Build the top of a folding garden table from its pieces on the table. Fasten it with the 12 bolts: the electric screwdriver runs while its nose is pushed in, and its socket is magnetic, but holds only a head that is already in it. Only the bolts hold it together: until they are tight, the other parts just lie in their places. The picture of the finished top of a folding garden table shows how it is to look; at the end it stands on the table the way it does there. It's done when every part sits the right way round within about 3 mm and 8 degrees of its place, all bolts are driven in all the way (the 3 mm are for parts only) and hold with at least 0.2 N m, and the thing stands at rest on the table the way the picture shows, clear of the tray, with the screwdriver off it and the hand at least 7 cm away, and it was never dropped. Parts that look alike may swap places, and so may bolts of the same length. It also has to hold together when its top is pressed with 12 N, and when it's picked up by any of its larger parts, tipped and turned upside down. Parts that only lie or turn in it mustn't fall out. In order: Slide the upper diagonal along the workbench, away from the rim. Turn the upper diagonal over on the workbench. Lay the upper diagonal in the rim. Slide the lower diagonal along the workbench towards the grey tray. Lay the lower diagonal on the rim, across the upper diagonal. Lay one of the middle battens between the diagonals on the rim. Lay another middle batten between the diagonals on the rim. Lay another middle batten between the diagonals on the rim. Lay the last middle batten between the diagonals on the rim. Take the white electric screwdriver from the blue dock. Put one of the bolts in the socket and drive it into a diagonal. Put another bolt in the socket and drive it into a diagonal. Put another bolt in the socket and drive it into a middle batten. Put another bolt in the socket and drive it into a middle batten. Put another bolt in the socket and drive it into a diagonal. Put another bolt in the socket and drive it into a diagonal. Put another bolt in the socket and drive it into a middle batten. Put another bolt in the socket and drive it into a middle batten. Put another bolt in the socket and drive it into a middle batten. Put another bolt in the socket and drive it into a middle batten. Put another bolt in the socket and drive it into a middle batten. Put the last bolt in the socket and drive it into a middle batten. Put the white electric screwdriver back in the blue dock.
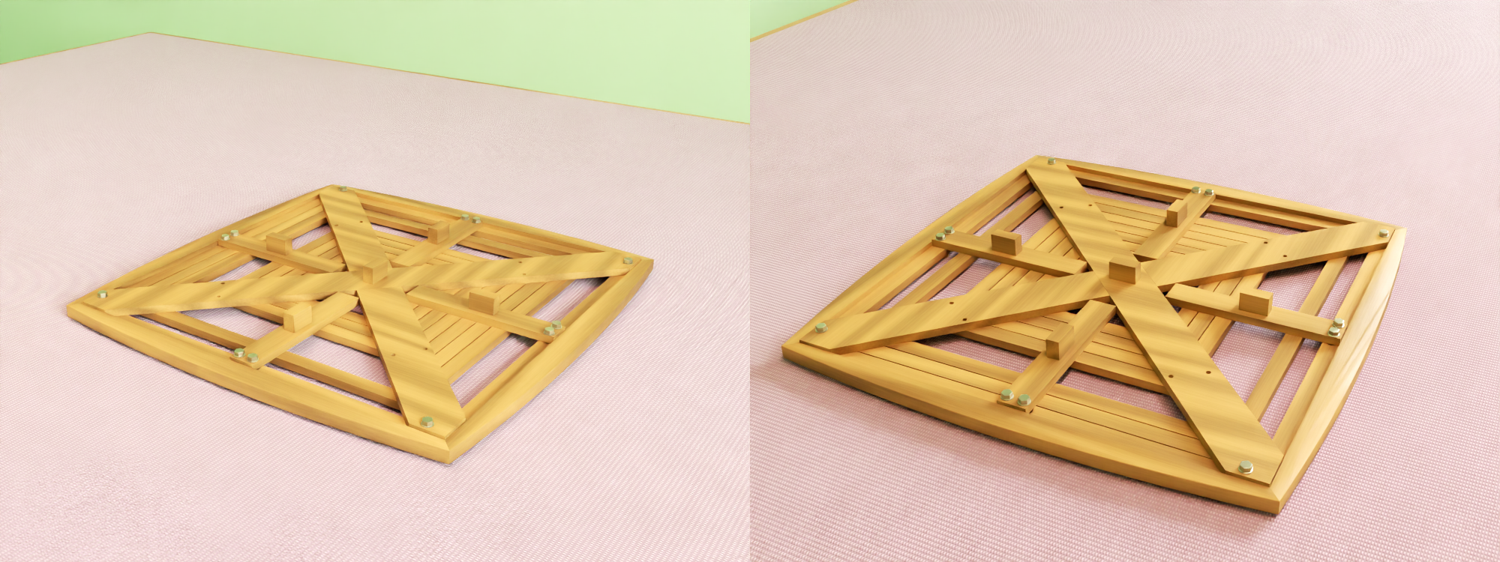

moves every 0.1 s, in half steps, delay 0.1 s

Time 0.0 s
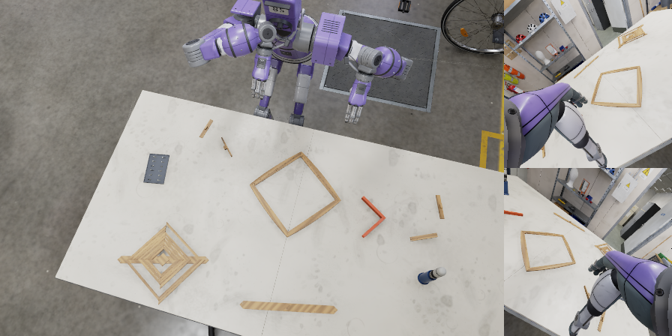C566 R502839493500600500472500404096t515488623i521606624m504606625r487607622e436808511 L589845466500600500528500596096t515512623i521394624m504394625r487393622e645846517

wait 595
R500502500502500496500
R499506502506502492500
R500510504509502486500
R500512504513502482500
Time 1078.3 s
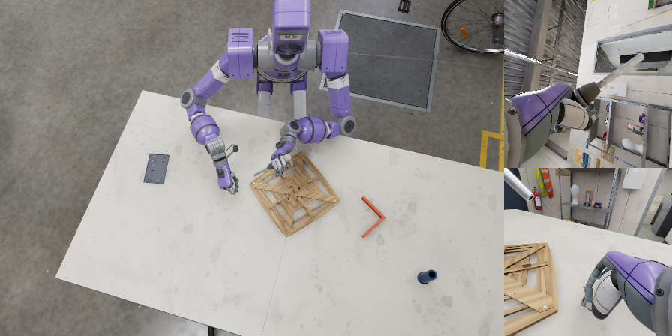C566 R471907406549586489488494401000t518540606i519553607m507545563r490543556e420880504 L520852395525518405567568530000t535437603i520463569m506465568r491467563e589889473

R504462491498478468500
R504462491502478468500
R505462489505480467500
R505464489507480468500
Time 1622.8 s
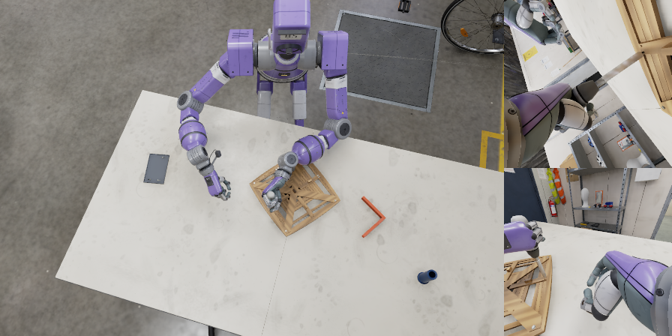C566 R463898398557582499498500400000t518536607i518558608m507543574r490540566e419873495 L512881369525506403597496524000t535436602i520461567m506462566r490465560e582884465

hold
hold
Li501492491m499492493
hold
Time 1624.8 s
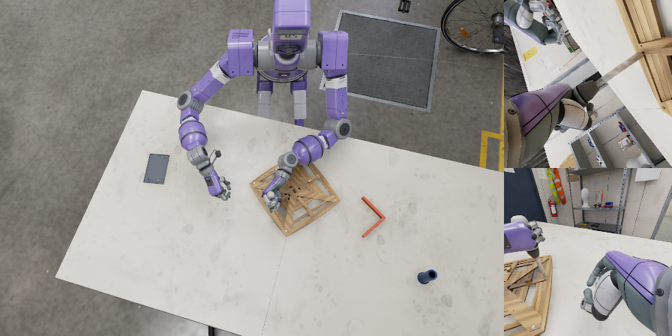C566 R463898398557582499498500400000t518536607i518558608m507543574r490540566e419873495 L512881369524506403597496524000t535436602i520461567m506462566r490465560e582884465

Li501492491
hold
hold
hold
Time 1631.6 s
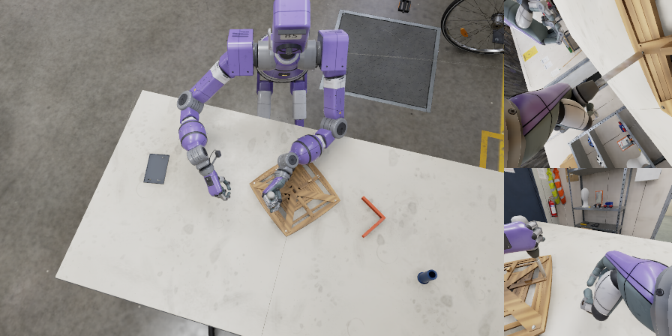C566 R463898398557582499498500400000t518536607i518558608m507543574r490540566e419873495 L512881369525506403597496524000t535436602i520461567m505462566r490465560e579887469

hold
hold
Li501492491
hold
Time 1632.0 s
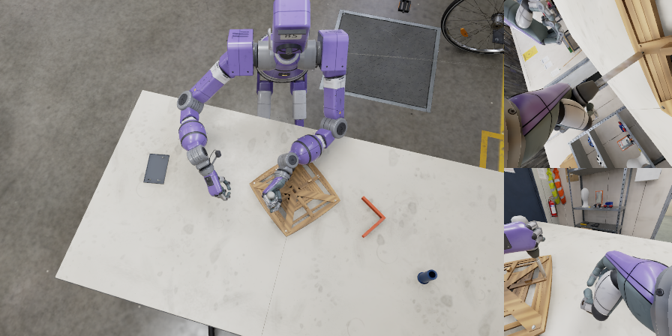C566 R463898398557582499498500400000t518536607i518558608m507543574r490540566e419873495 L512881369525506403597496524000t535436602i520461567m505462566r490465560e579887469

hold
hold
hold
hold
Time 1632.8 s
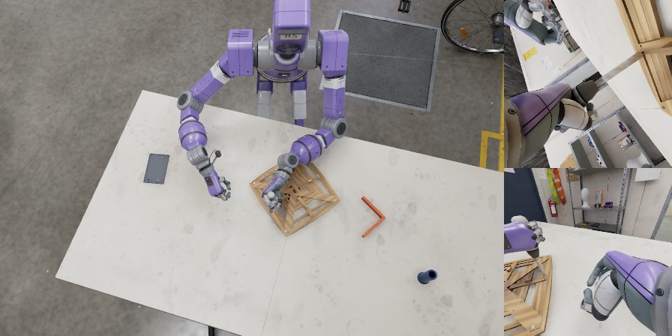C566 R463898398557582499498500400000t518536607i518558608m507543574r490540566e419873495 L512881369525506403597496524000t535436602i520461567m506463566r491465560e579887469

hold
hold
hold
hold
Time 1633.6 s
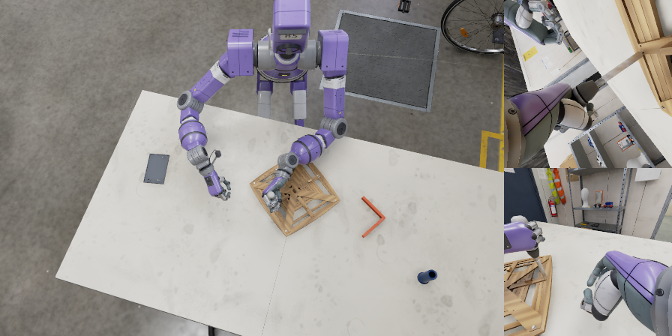C566 R463898398557582499498500400000t518536607i518558608m507543574r490540566e419873495 L512881369524506403597496524000t535436602i520461567m505462566r491465560e579887469

L500506500
L501508498
hold
L501508498
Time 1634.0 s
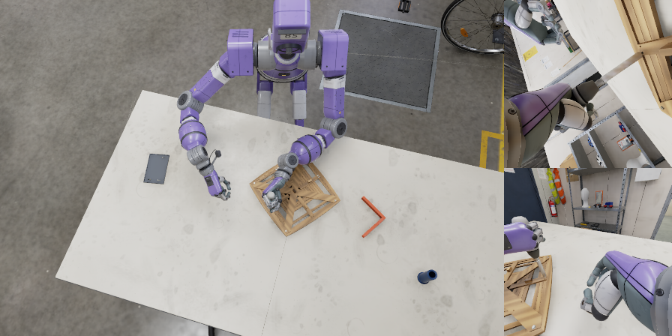C566 R463898398557582499498500400000t518536607i518558608m507543574r490540566e419873495 L512882369524506403597496524000t535436602i520461567m505462566r490465560e579887469

hold
hold
hold
L500508500m501492494
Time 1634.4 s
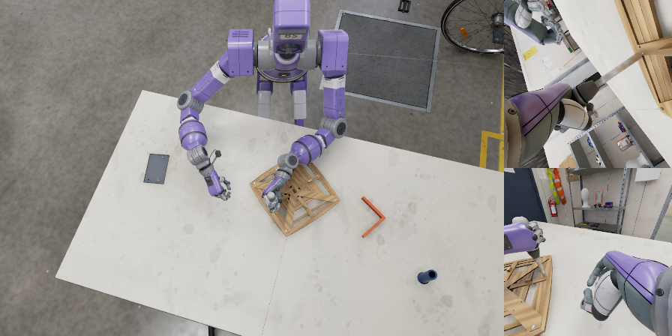C566 R463898398557582499498500400000t518536607i518558608m507543574r490540566e419873495 L512882368524507403597496524000t535436602i520461567m505462566r490465560e579887469

hold
hold
L500508500
hold
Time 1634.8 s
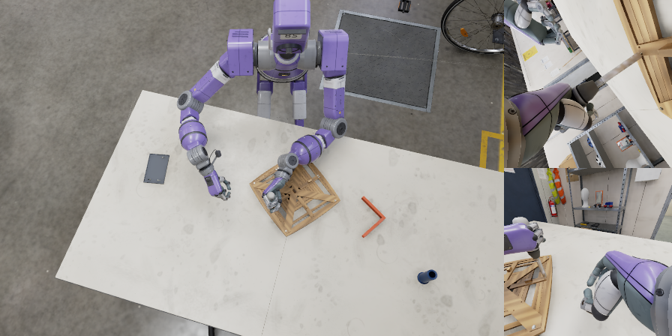C566 R463898398557582499498500400000t518536607i518558608m507543574r490540566e419873495 L512882368524507403597496524000t535436602i520461567m506462566r490465560e579887469

hold
L500508500
hold
Lm500492493
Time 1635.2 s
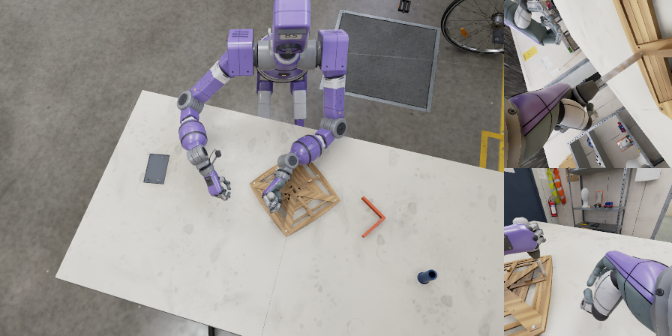C566 R463898398557582499498500400000t518536607i518558608m507543574r490540566e419873495 L512882368524507403597496524000t535436602i520461567m506462566r490465560e579887469

L500508500
hold
L500510500m499492494
hold
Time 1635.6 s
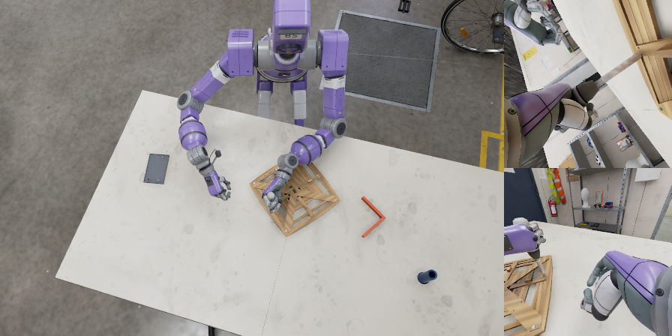C566 R463898398557582499498500400000t518536607i518558608m507543574r490540566e419873495 L512883368524507403597496524000t535436602i520461567m506462566r490465560e579887469

hold
hold
hold
hold
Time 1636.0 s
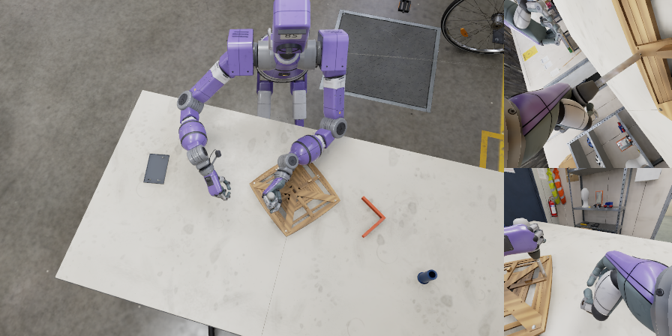C566 R463898398557582499498500400000t518536607i518558608m507543574r490540566e419873495 L512883368524507403597496524000t535436602i520461567m505462566r490465560e578887469

Lr500492494e479520521
Lm501492493
hold
hold
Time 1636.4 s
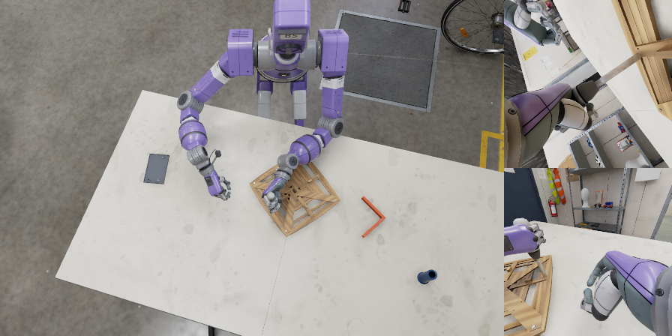C566 R463898398557582499498500400000t518536607i518558608m507543574r490540566e419873495 L512883368524507403597496524000t535436602i520461567m506462566r491465560e576889471

Li502492492
hold
L500508500
hold
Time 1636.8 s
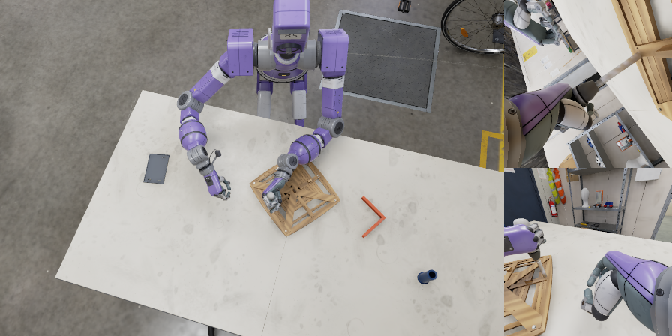C566 R463898398557582499498500400000t518536607i518558608m507543574r490540566e419873495 L512883368524507403597496524000t535436602i521461567m506462566r491465560e576889471

Li501492491
hold
L501508498
Li500492491m499492494
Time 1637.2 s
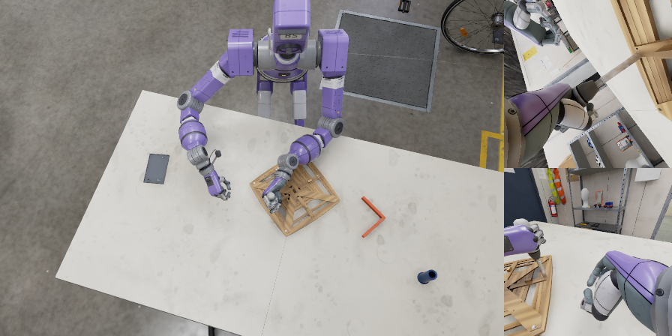C566 R463898398557582499498500400000t518536607i518558608m507543574r490540566e419873495 L512883368524507403597496524000t535436602i521461567m506462566r491465560e576889471

Lr499493493
hold
L500508500
hold
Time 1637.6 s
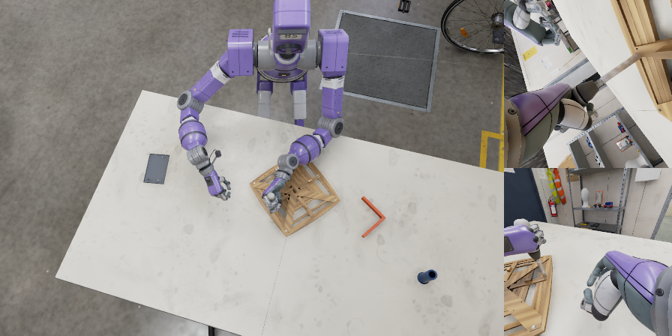C566 R463898398557582499498500400000t518536607i518558608m507543574r490540566e419873495 L512883368524507403597496524000t535436602i520461567m505462566r490465560e576889471

hold
hold
hold
hold
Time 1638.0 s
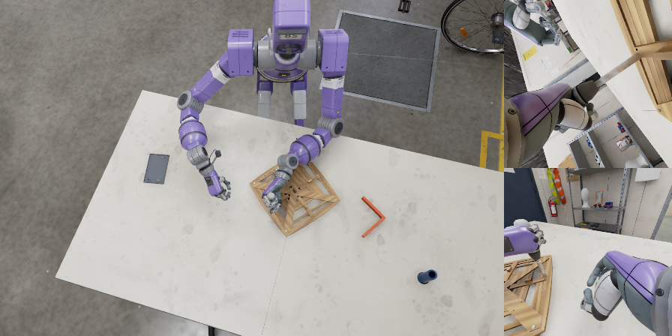C566 R463898398557582499498500400000t518536607i518558608m507543574r490540566e419873495 L512883368525507403597496525000t535436602i520462566m505462566r490465560e576890471

L501508498m501492494r499492494
hold
hold
hold
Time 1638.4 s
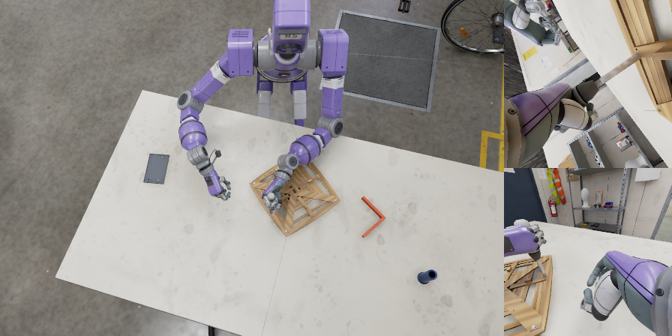C566 R463898398557582499498500400000t518536607i518558608m507543574r490540566e419873495 L512883368524507403597496524000t535436602i520462566m506462566r490465560e576889471

Li501492492
hold
hold
L500508500
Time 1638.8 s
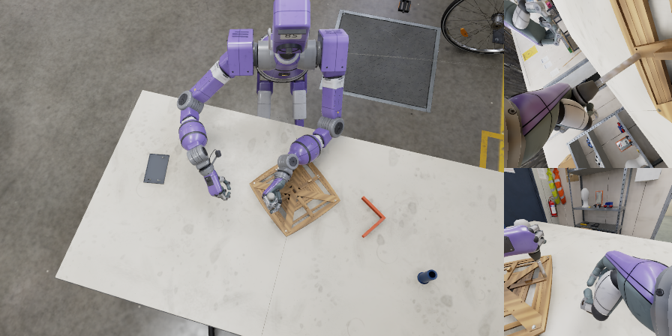C566 R463898398557582499498500400000t518536607i518558608m507543574r490540566e419873495 L512884368524507403597496524000t535436602i520461567m506462566r490465560e576889471

Lr500492494
hold
hold
Lm500493493
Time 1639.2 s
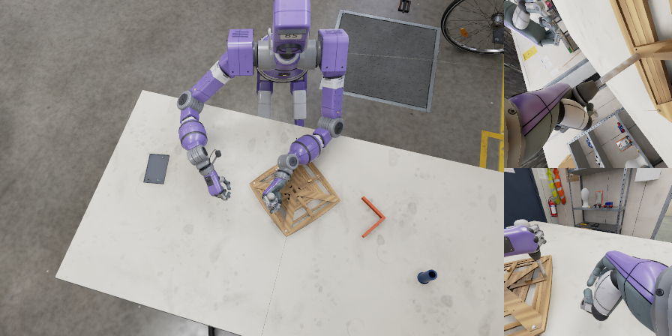C566 R463898398557582499498500400000t518536607i518558608m507543574r490540566e419873495 L512884368524507403597496524000t535436602i520461567m506462566r491465560e576889471

hold
hold
Li502492491e482516518
hold
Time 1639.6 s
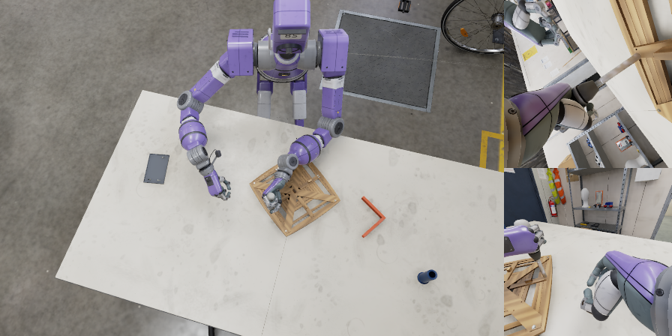C566 R463898398557582499498500400000t518536607i518558608m507543574r490540566e419873495 L512884368524507403597496524000t535436602i520461567m506462566r491465560e575890472

hold
Lm499492494
Li501492491
hold
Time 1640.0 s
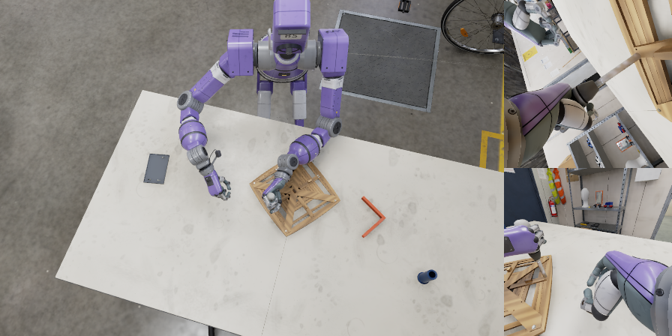C566 R463898398557582499498500400000t518536607i518558608m507543574r490540566e419873495 L512883368524507403597496524000t535436602i521461567m505462566r491465560e574891472

hold
hold
hold
Li500492491m500493493
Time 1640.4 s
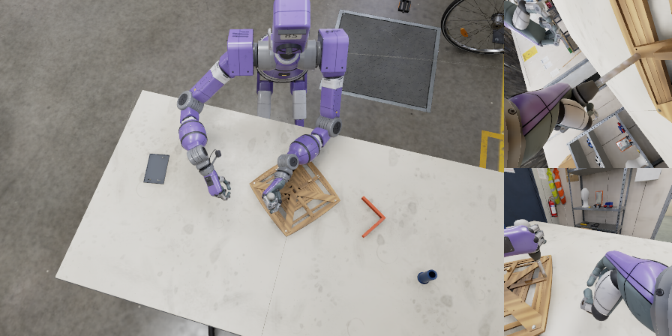C566 R463898398557582499498500400000t518536607i518558608m507543574r490540566e419873495 L512883368524507403597496524000t535436602i521461567m505462566r491465560e574891473

R493500501 L502504501r499493493
R478496505498500504500 L503496499
R453496511498502508500 L510494498499500506500m501492494
R426502520496504513500 L525500494501500521500i501492491
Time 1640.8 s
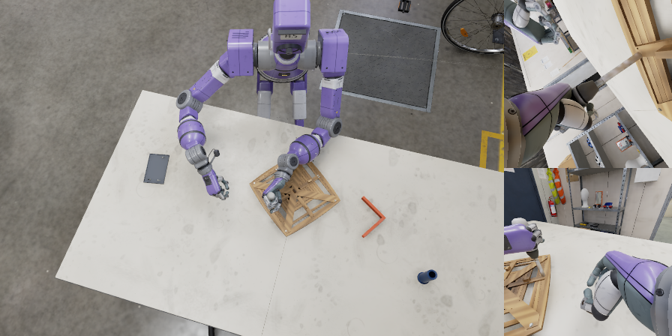C566 R459898399555583498498499400000t518536607i518558608m507543574r490540566e417872497 L513883368524508403597498524000t535436602i520461567m505463566r490465560e575891472

R406506526497504516500 L539506492502500532500
R397508531496504518500 L544510492505500536500
R394508532498504519500 L543512489506500538500
R397510531500504518500 L542516491506500538500
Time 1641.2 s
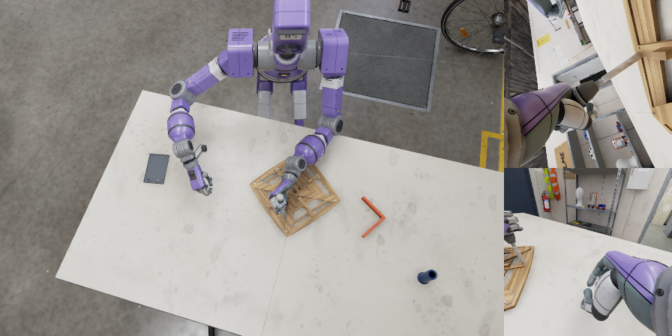C566 R438900405544589494495496400000t518536607i518558608m507543574r490540566e410865506 L521885367522517404595520525000t535436602i520461567m506462566r490465560e578894477

R395510530500504518500 L534516494506500534500
R395512530499504520500 L521508497504500520500
R398512529501504521500 L507498499503500508500
R399512527502504519500 L502490501
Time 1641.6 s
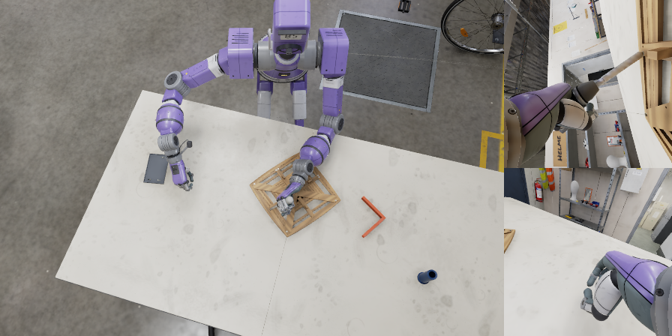C566 R416902411532595493493495400000t518536607i518558608m507543574r490540566e406859513 L526888366518522404591534525000t535436602i520461567m506462566r490465560e579895479

R398512524502504519500 L499480502
R393514524504504520500 L499470502m499492493r500492494
R392514526506504520500 L499466502
R393514529507504519500 L502472501
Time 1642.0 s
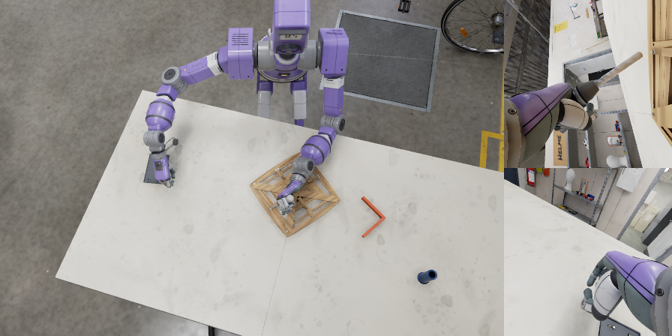C566 R393905416519598495491496400000t518536607i518558608m507543574r490540566e404855514 L526882366518522404590534525000t535436602i520461567m505462566r491465560e581894477

R400516528506504516500 L502486501
R404522525506504516500 L500492500r499492494
R424532519507502514500
R463540509
